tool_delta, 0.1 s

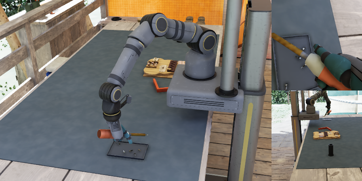R -108 764 1085, -20 81 55, 27 59 -76, 0, tips 57 79 66, 17 26 67, 4 21 56. Base. Camera 831, -2 46 89, 100 4 0

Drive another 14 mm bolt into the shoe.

R521445526491512515500t497500502i501499493m501503495 B500500500
